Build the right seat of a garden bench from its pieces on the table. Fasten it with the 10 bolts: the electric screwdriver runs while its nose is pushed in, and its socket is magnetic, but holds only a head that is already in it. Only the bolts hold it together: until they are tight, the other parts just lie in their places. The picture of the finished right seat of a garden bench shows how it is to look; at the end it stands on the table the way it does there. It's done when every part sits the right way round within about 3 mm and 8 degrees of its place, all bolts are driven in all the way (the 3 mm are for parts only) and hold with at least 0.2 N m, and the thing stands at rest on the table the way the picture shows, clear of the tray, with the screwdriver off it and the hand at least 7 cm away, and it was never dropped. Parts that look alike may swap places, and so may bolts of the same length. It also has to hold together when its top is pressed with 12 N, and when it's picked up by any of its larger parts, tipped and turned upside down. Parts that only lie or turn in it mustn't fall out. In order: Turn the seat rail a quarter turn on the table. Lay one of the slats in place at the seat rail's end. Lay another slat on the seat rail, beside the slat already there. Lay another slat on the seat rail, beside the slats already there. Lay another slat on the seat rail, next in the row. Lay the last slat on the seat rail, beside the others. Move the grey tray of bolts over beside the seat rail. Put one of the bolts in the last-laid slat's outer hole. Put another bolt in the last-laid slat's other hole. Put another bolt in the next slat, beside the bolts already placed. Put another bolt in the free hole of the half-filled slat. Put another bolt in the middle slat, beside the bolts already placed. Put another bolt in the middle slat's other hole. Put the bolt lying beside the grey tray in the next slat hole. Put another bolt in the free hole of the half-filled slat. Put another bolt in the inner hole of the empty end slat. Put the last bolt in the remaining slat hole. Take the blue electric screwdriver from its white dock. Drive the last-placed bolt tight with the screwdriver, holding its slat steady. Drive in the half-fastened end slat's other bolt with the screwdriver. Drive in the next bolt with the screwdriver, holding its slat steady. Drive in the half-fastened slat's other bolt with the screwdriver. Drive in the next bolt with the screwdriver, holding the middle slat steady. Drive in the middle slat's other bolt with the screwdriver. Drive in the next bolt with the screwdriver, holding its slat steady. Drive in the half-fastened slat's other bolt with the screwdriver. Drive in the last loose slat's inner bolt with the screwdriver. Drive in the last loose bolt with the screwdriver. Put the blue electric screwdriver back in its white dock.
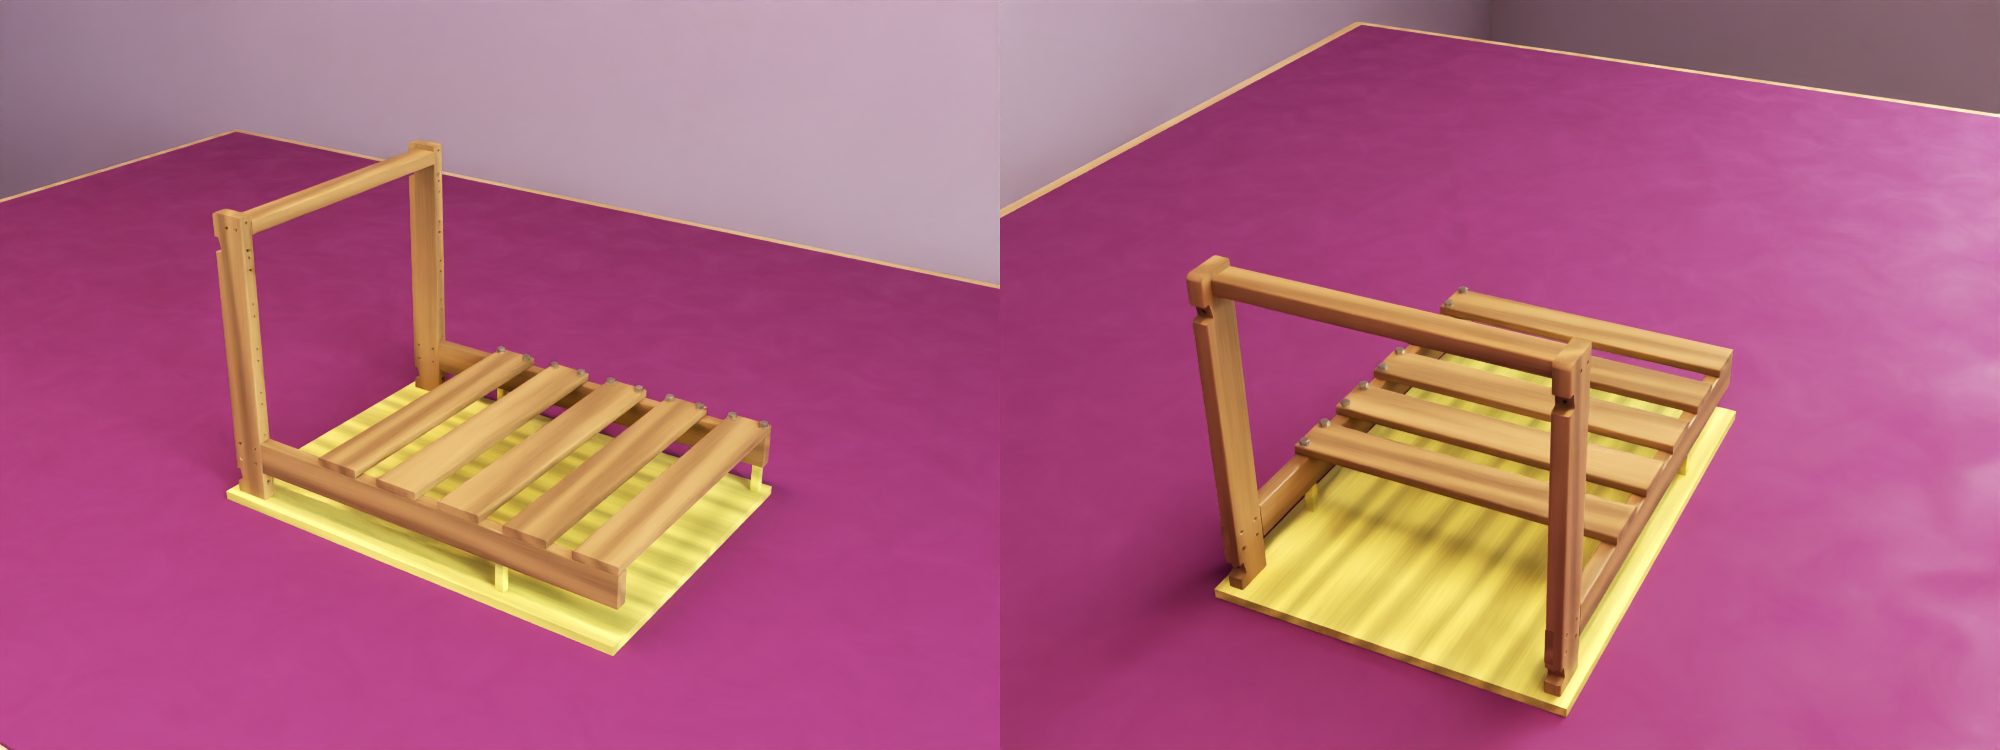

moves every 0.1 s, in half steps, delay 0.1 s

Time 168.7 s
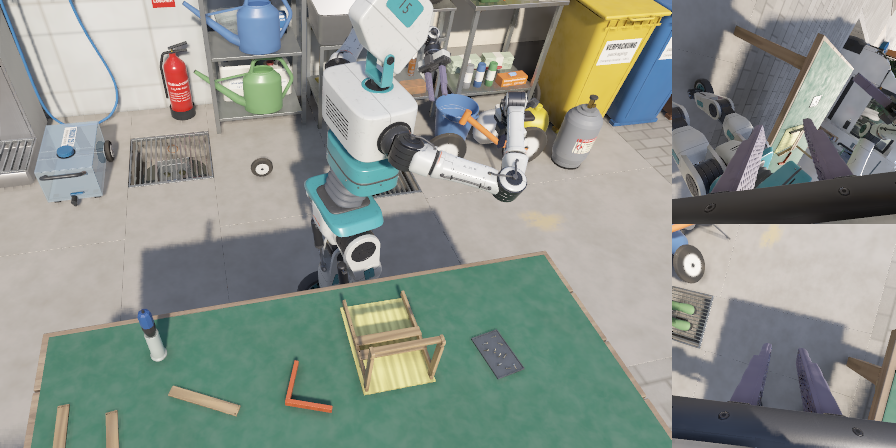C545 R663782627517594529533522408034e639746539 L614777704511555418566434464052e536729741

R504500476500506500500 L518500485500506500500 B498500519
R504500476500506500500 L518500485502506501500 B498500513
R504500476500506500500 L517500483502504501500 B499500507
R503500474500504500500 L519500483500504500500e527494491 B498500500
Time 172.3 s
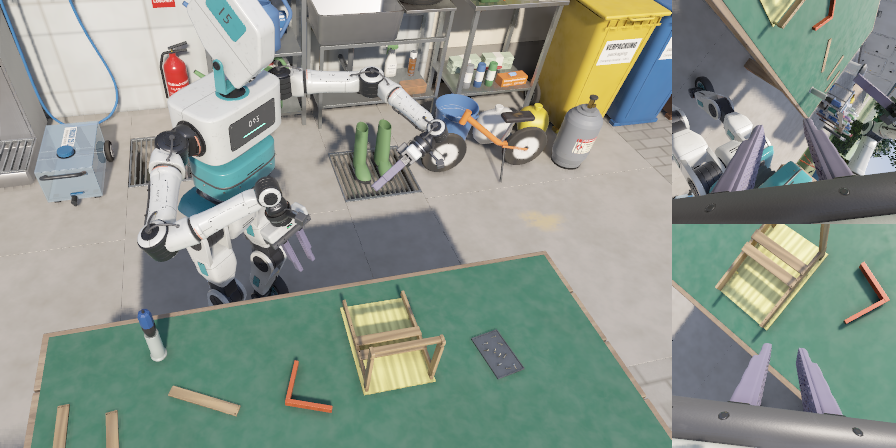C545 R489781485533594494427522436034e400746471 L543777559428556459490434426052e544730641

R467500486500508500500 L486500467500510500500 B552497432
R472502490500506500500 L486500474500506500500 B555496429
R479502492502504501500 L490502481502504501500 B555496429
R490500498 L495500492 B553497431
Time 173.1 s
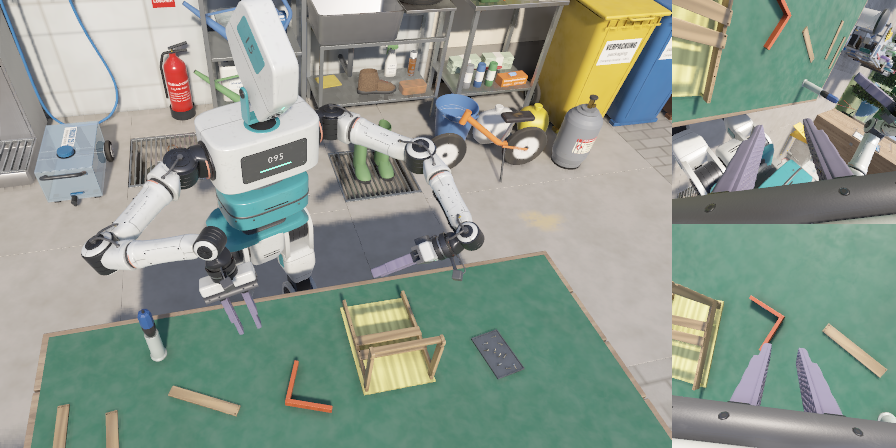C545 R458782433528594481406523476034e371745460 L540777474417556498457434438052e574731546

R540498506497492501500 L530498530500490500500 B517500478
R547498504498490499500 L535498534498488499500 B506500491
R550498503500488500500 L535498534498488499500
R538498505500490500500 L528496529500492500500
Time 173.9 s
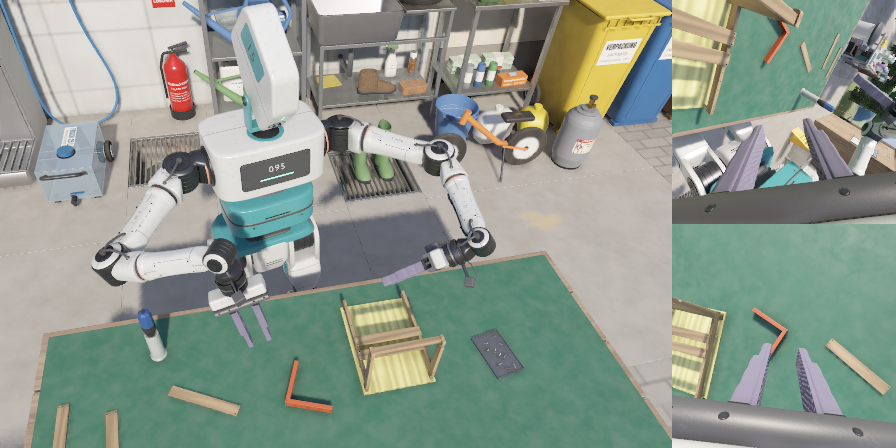C545 R466782427528594482406522473034e380747454 L547777470417556494460434437052e585730546

L500500500
hold
hold
hold
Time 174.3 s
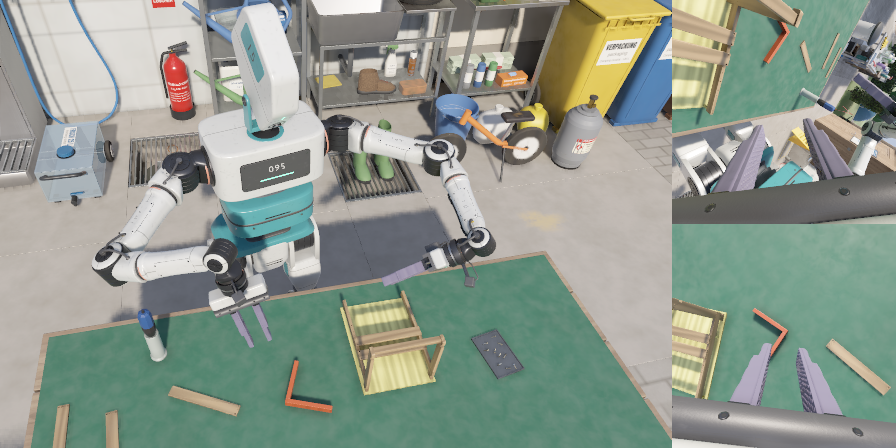C545 R466782427528594482406523473034e380747453 L547777470417556494460434437052e585729546

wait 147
R496502499499498502500
R490504498499494502519
R480508497498486506500
R471512498499480508500
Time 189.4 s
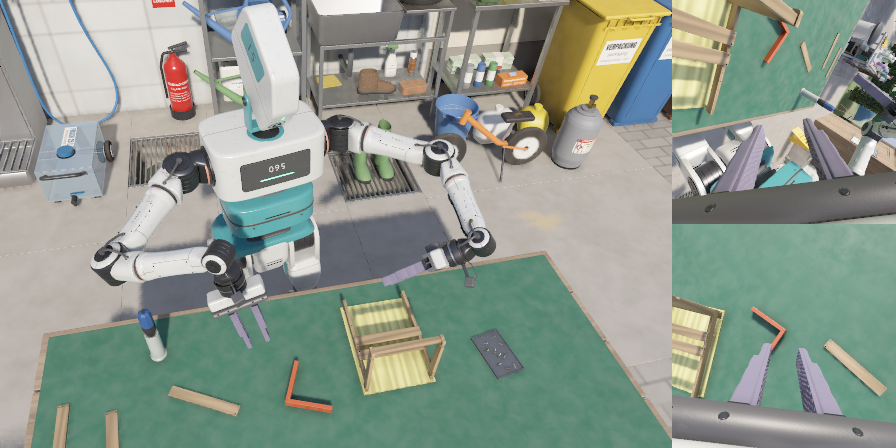C545 R464782426527595482407521470034e379747454 L547777470417556494460434437052e585730546

R459518496498474512500
R451526495497468514500
R446536495499464515500
R445546493499464515500
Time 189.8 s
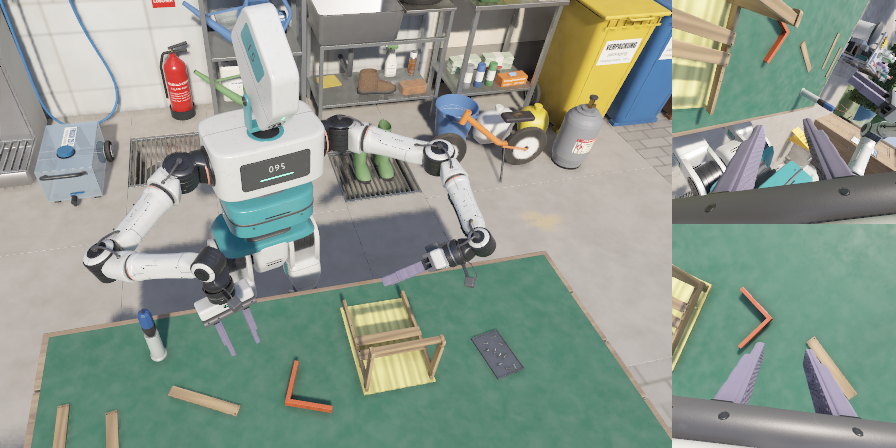C545 R455787425522597486414512450053e374747456 L547777470417556494460434437052e585730546

R443556492500464513500
R443566492500462513500
R441576493502462513500
R441584493502464513500
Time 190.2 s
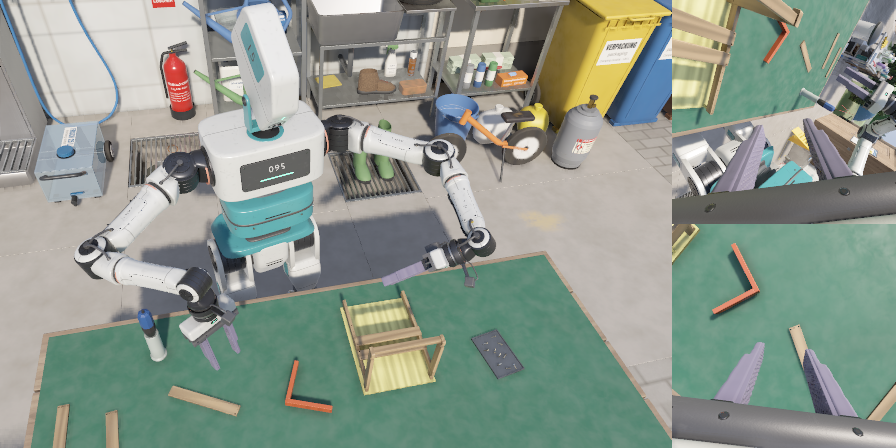C545 R442801423515598491432504427053e367749460 L547777470417556494460434437052e585730546

R444594495502464511500
R447604493502462511500
R451600493501466509500
R458588493502470507500
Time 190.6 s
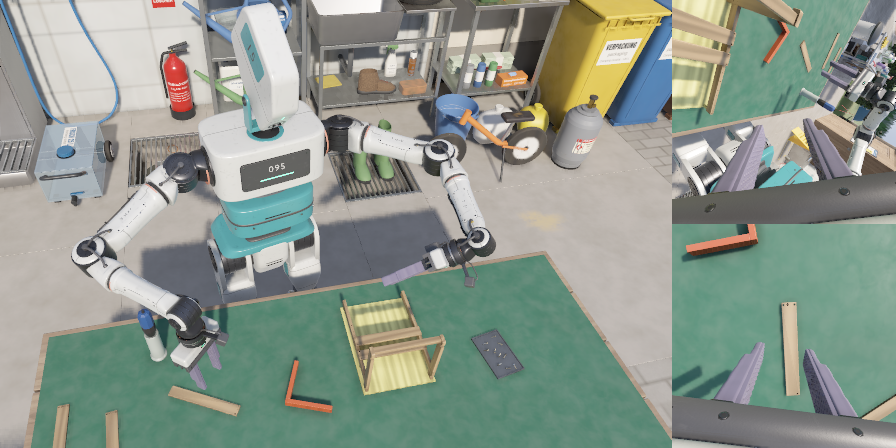C545 R429822421508600497455501411053e362753464 L547777470417556494460434437052e585730546

R468566495502478507500
R480542497501486504500
R490520498499492502500
hold
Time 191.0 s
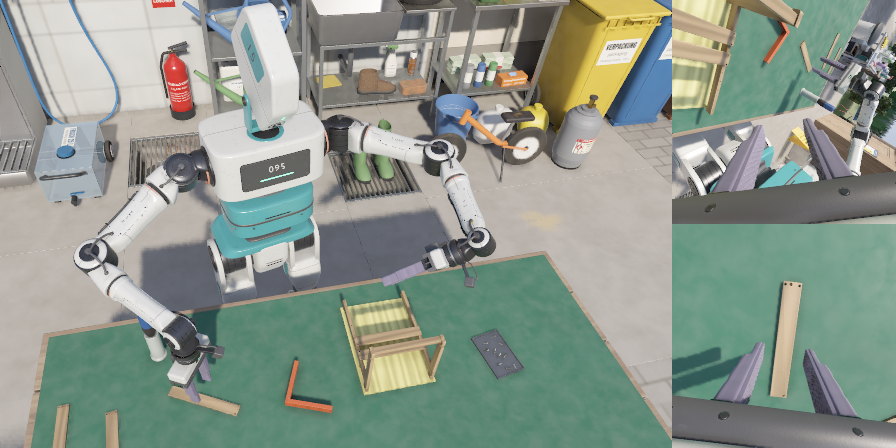C545 R423835420504600499469500405053e362756465 L547777470417556494460434437052e585730546

R500500500
hold
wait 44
R498502499
R493508502502500505500 L497500497497500501500
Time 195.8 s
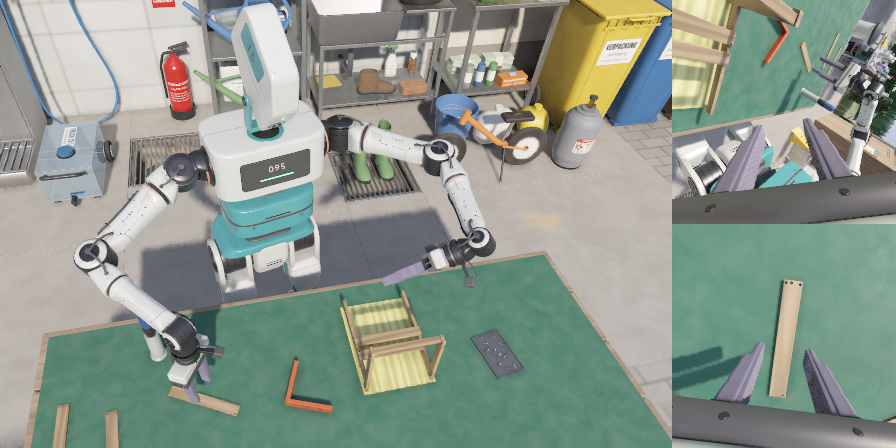C545 R423835420504600498469500405053e362756466 L547777470417556494460434437052e585730546

R486518503504500512500 L492498493493502502504
R477532504505498521500 L488496487488504504500
R470540506508498526500 L481494482485506507500
R473540505506498524500 L476492478479506510500
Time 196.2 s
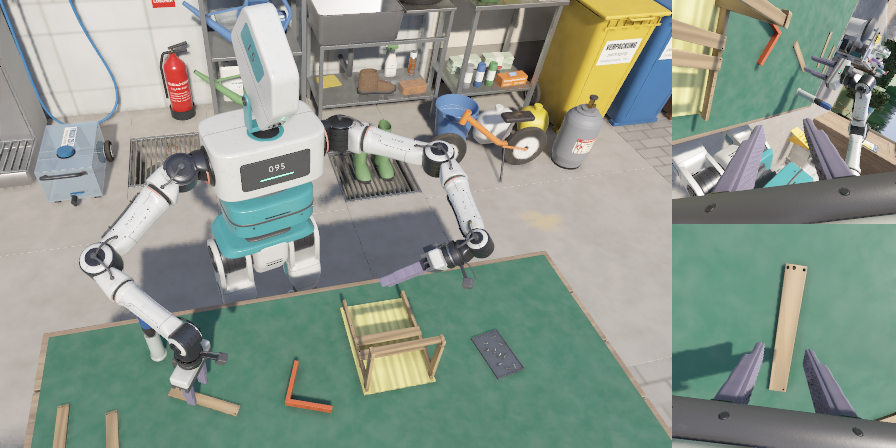C545 R419841421492600502470500405053e365758464 L544776468416553492460429443052e585730545

R478536503504500518500 L472490477475506510500
R488528504 L470488478472506511500
R497520503 L468488478472506511500
R500514500 L468488476473506509500
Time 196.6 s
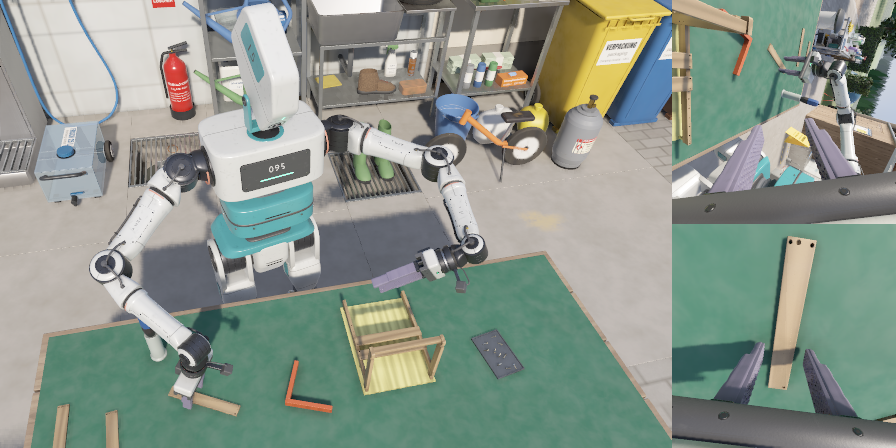C545 R415848421482598505470499405053e371762462 L538774463411545487464416460056e584734544

R501508498500498500460 L471490475473506509500
R500504500500498500460 L474490473473504509500
R500502500500500500460 L474492473473502509500
L471490475473502509500
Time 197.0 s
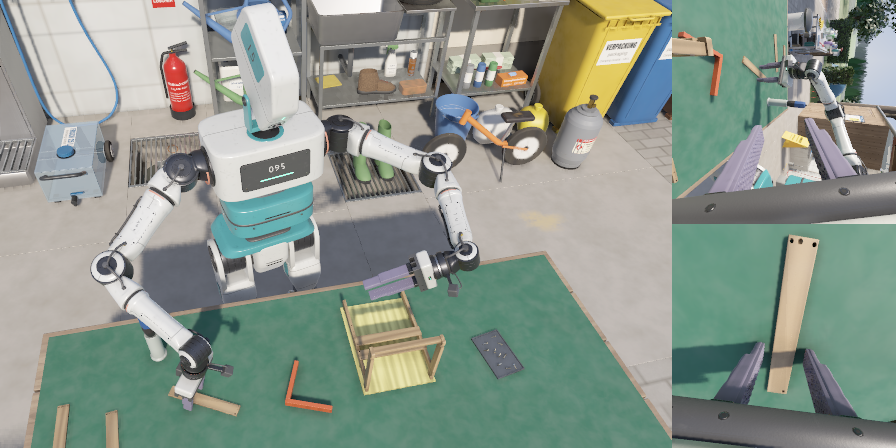C545 R415849421482598505471499404043e371762462 L532772457408535482469407480056e583738542

R500500500500500500468 L471490475473502509500
L471492475471502509500
L473492475471502509500
L471494475472500507500
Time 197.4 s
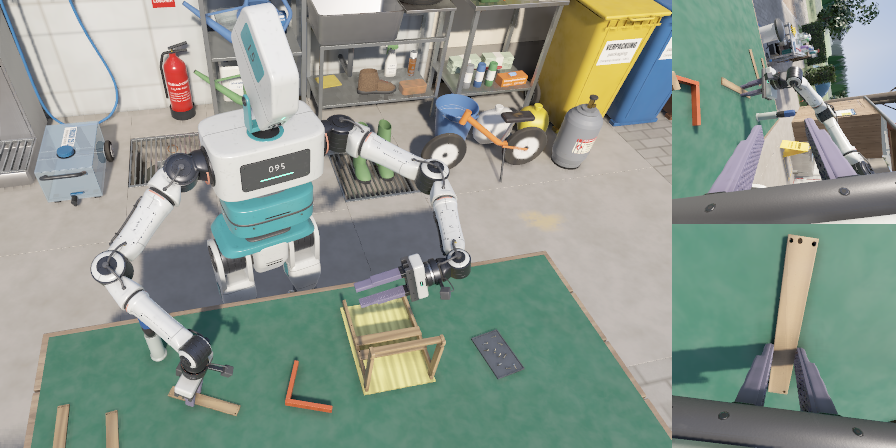C545 R415849421482598505471499404029e371762462 L525770452406524478475403501056e582743540

R500498500 L472494473472498507500
R500492500 L470494476472500507500
R502484501 L470494476472500507500e490518488
R504472501501500498500e492484497 L471494475472498507500
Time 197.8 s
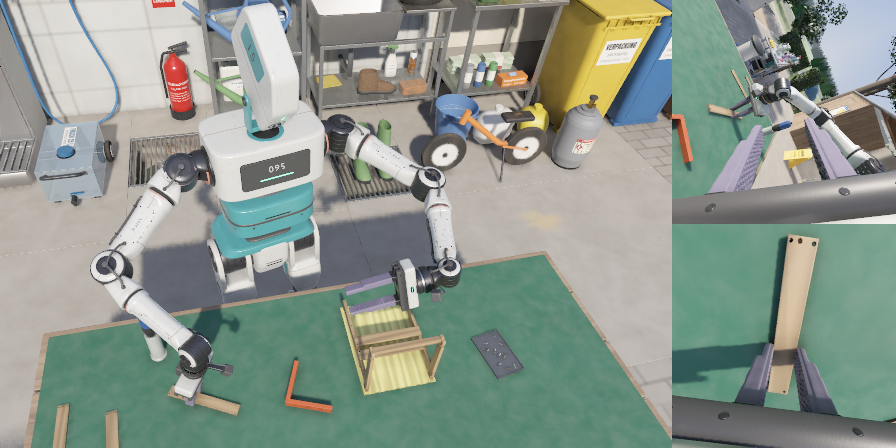C545 R415848421482598505471499404029e371762462 L518768446405514474480405522056e579748538

R508458501502502494500 L471494475472496507500
R522446504505504487500 L473494475472496507500
R537440509508504479500 L473496475472496507500
R555438514511506470500 L475494476473494505500
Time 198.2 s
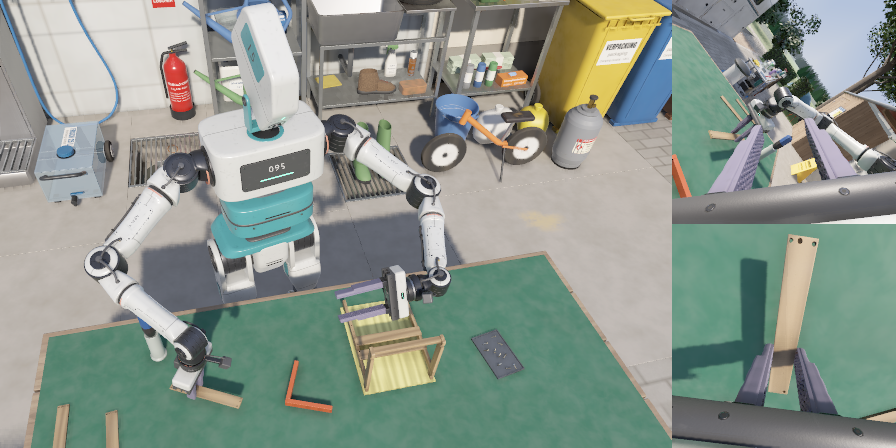C545 R419838422489599507469503405029e369758462 L512767440405503469484411542056e576753535

R568438518514510461500 L476494478473494505500
R576436519516510455500 L477494481477494504500
R580434519517510453500 L478496484482496504500
R581432517518510451500 L485494488487498502500
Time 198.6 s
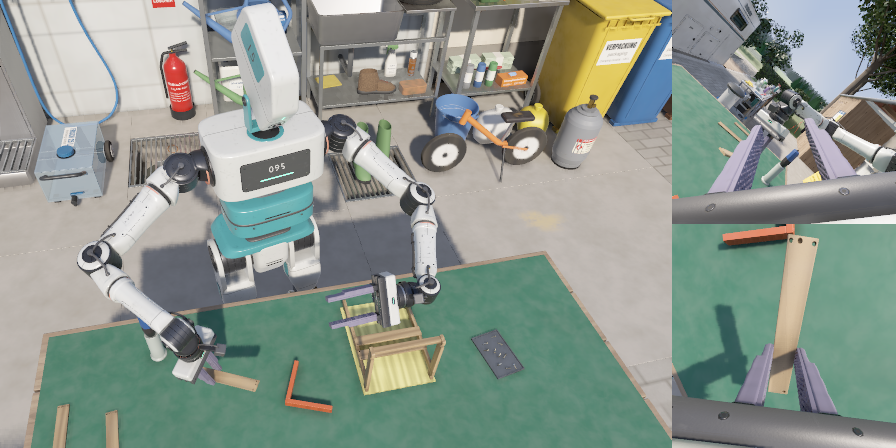C545 R434824426520596517467523408029e365756463 L507766435406494466484420558056e572758532

R579430518518510451500 L492498493493498502500
R577428517518510451500 L497498497
R579424518520510452500
R579422516519508454500
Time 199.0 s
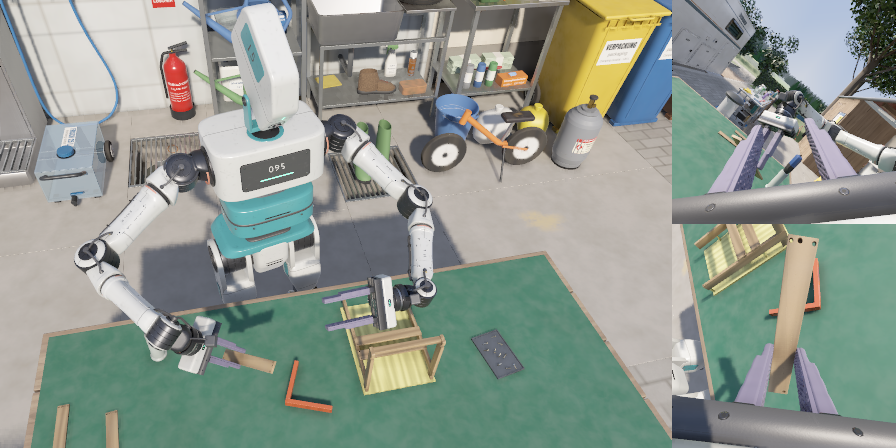C545 R452809430555579527473547416029e363756465 L505765434407491465485423562056e570760531

R580424514519508454500
R576424513520508452500
R574422512520508452500
R574422512519508454500
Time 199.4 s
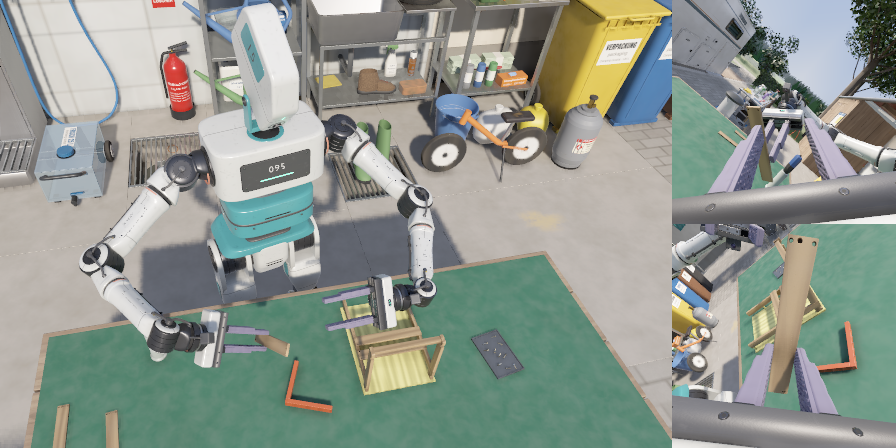C545 R469792434580550532489566426029e364761466 L505765434407491465484423562056e571760531

R572426513518508456500
R561436514517506459500
R549446511514504467500
R533462508510504478500
